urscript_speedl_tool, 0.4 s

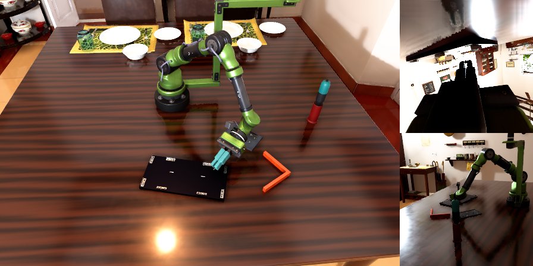R 58 812 657, -62 39 -69, 74 0 -67, 6. Camera 865, 0 70 71, 100 0 0

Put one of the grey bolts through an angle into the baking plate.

speedl(in_tool([-0.028, 0.037, 0.038, 0.60, 0.91, 0.43]), a=5)
rq_move(255)
